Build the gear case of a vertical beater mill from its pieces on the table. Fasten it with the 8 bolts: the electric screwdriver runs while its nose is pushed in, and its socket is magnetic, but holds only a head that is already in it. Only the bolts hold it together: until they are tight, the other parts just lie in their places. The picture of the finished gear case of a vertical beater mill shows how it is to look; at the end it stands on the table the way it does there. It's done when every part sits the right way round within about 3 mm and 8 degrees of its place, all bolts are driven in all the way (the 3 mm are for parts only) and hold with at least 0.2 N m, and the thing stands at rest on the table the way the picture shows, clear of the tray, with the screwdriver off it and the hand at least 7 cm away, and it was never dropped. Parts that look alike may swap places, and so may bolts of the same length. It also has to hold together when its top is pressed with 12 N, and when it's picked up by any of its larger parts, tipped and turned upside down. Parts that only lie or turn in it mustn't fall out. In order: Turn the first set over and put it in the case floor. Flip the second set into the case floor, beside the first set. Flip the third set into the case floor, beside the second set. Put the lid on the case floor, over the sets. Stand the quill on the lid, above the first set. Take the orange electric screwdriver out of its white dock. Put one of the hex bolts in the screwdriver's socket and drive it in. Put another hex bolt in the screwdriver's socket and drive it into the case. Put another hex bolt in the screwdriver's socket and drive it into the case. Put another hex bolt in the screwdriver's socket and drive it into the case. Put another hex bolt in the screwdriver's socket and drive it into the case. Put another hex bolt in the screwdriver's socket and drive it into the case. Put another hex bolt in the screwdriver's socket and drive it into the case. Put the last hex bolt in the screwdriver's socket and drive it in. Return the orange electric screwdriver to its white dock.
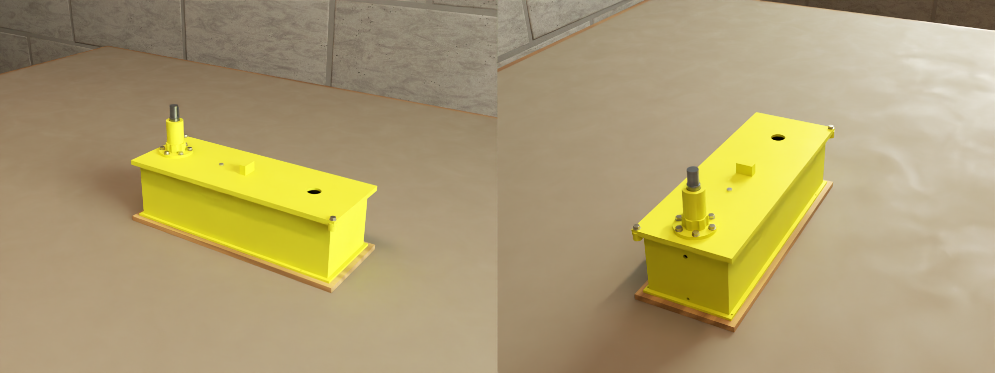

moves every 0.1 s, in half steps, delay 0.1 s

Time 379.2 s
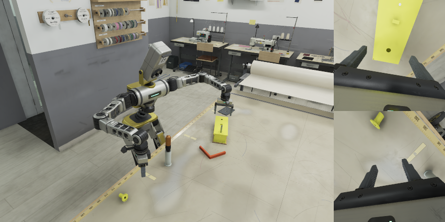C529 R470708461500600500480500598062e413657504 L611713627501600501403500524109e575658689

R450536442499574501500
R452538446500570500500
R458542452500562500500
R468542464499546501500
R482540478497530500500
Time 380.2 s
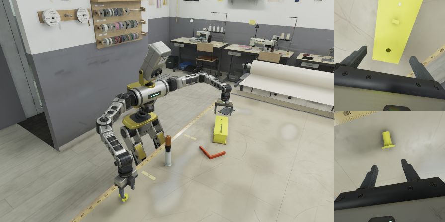C529 R454726443500600501558500582059e416664503 L611713627501600501403500524109e575658689

R500500500
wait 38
R499502501
R495508506
R486516512500502500500
R479526519500504500500
R477536522500504500500
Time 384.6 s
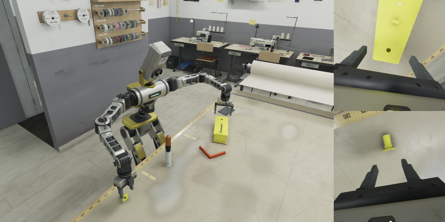C529 R452729445500600500559500581059e412665504 L611713627501600501403500524109e575658689

R481544520500504500500
R488544513
R495540506
R499536501
R500528500
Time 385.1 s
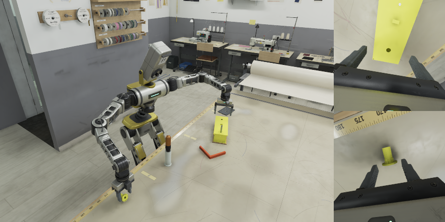C529 R449739448500600500560500580059e408668505 L611713627501600501403500524109e575658689

R500520500
R500512500
hold
hold
R501500501500500500460
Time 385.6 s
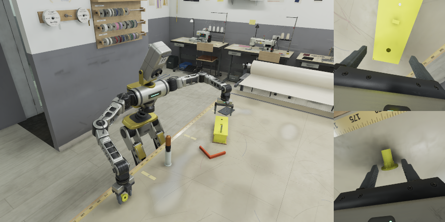C529 R449743448500600500560500580059e409669505 L611713627501600501403500524109e575658689

R501500501500500500460
R500500500500500500460
R499500499500500500490
R500500500500500500490
R500500500500500500490
hold
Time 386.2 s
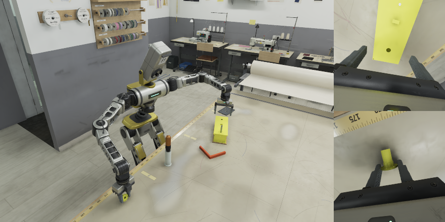C529 R449743449500600501560500580040e409669505 L611713627501600501403500524109e575658689

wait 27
R500494500
R500484500
R500468503e490480502 L500498500
R502454507501502499500 L497498500499502501478e500494500
R512444517503508497500 L489492495496508504500
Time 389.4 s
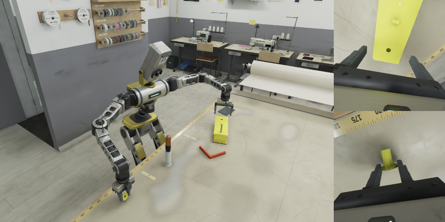C529 R449740449500600500560500580040e408668505 L611712627501600501403500524109e575658689

R524438530504512496500 L477484487495516506461
R532438544508518494500 L460478473489530509500
R541438555511524491500 L442472462482542513484
R547440564512528490500 L426468453475552515500
R549438568515530490500 L416464446471558516492
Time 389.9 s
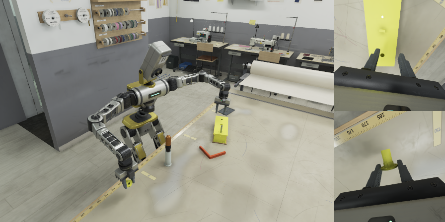C529 R455724458505600505570492571040e403662507 L603708622493599493410497544045e574657690

R549440568517530491500 L412462442468560514500
R550442566517528491500 L411462440465560511500
R549442568517528491500 L411464440461560510500
R547440569518528492500 L409462442458558507500
R547438572518528495500 L411462443455556504500e503492494
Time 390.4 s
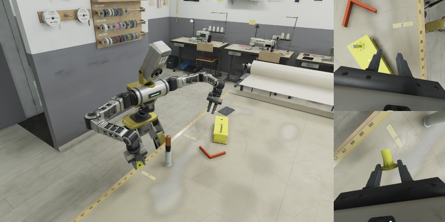C529 R469708476517597516585477547040e400659508 L580698606473592473447509585037e574657690

R550438572518528495500 L411462440455554501503
R550438572520528494500 L412462439452552499500
R550440569520528494500 L413462440449550499496
R550440569521528495500 L419464446450544497500
R550442569520526497500 L429468453455536496500e507498481
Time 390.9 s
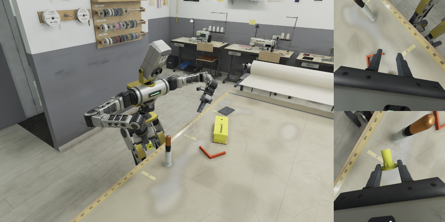C529 R483689498528592527593467515040e402654508 L554687589452574453497552585036e577656685

R552448571521526498500 L448476465466526495500
R553454575523526497500 L468484478479516496500
R555466579523526497500 L484492491489508500500
R556478580524524498500e521486495
R558488582524524498500
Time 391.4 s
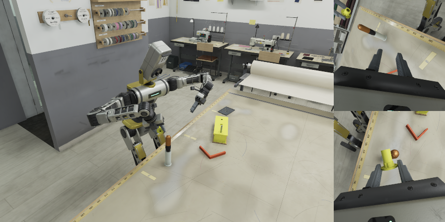C529 R495678516537586536593464489040e407653506 L544682582445565447513569571036e578656682

R560494582523524499500
R560502582524524501500 L501500499
R558508582527524501500
R555516579527522501500
R553526578525522499500
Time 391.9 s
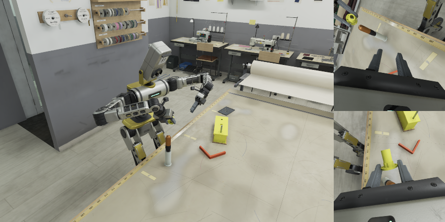C529 R511677538546577545587471461040e416651504 L544682582445564447513570571036e578656682

R553538575526522502500
R552544573526522502500e547508494
R553548572528520502500
R553546572528520502500
R547544564526518502500
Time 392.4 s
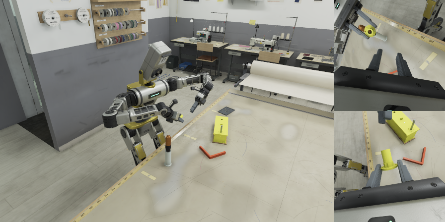C529 R526688561555565553577487437040e432654503 L544682582445564447513569571036e578656682

R538538555521514501500
R528528540516510501500
R518518525510506501500
R509510511
R503504503503502500500
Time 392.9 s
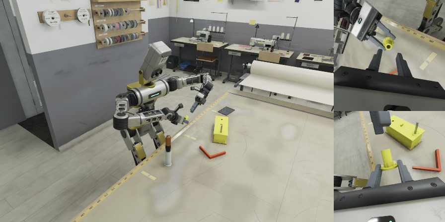C529 R534696572559557557570499429040e441656503 L544682582445564447513569571036e578656682

hold
R499500499500500500500
R500500500
hold
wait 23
L497504497
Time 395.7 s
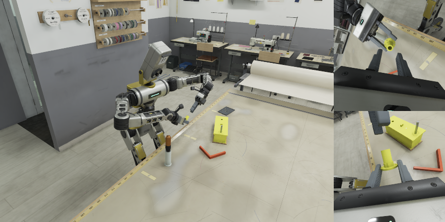C529 R534696572559557557570499429040e441656503 L544682582445564447513569571036e578656682

L494508495
L486516489
L478522482e507494481
L475526480
L475526480
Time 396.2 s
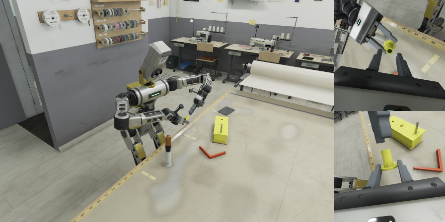C529 R534696572559557557570499429040e441656503 L540686579445564447513569571036e579656680

L480524484
L484518485
L487514488
L488514489
L491510492
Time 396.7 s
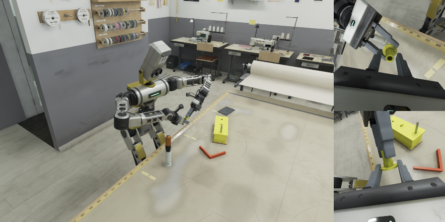C529 R534696572559557557570499429040e441656503 L535692574445564447513570571036e581657674

L494508495
L497504497
hold
hold
L500500500500500500464
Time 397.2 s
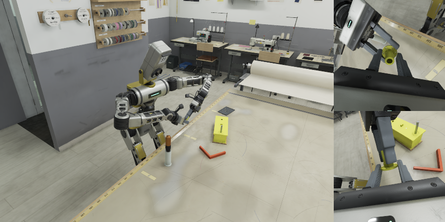C529 R534696572559557557570499429040e441656503 L534693573445564447513570571036e581657673

hold
hold
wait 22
R499498499500500500514
R493492493500500500512
R485484486500500500507
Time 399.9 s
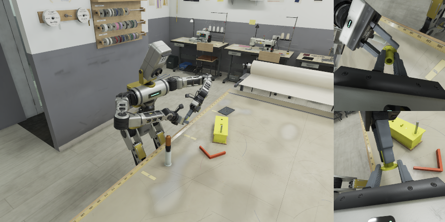C529 R534696572559557557570499429052e441656503 L534693573445564447513569571020e581657673

R475476477 L504500501503498500500
R467468468 L516500504508494500500
R464466466 L533502509520486499500
R466468466 L550506517531478502500
R475476474 L573510522542466502500
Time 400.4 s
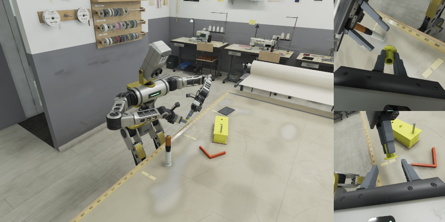C529 R526688565559557557570499428059e427656502 L539693575449570450507562578020e581655673

R485486486 L590512527550458500500e496472499
R494494495e492498500 L596512530551452496500
L596510530551448493500e498474490
L596510530549446491500
L597512531545444490500
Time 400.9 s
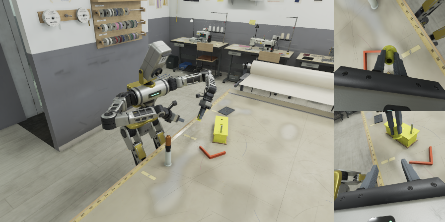C529 R524685562559557557570499428059e424656502 L561696582466587465474527593020e580649673

L598508530541442486500
L597510531541440483500
L594510531535442481500e499474475
L587510527529448481500
L569514523522460482500
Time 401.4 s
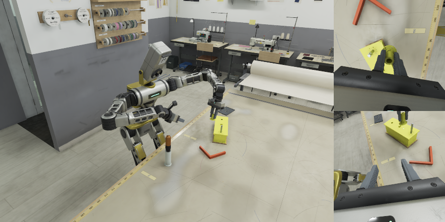C529 R524686562559557557570499428059e425656503 L586699590489599489430500571020e580645667

L547518517515472487500
L527516509508484491500
L511512502
L503508500501498499500
hold
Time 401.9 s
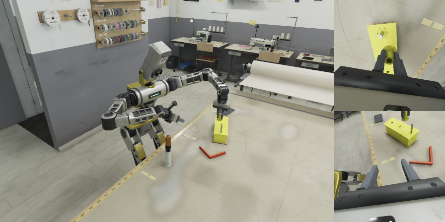C529 R524686562559557557570499428059e425656502 L598703594501600500415500553020e581644664

hold
hold
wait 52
L501500496497500500500
L504502490493500502500
L507506481487500505500
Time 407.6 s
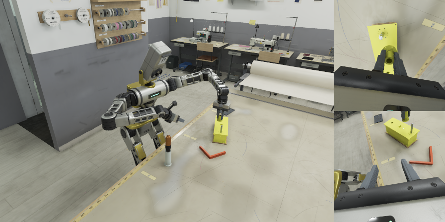C529 R524686562559557557570499428059e425656502 L598703594501600499415501552020e581644664

L508508474482500505500
L508510471480500503500
L510512471482500505500
L509512476485500505500
L504510484489500503500
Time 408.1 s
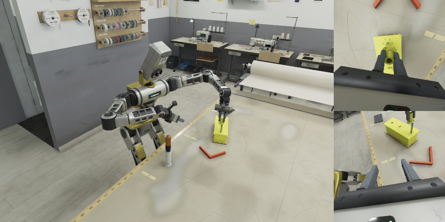C529 R524686562559557557570499428059e425656502 L601706587496599484415505552020e581647665

L501508493
L500508497
L500506497
L500504497
L498502496501500499500
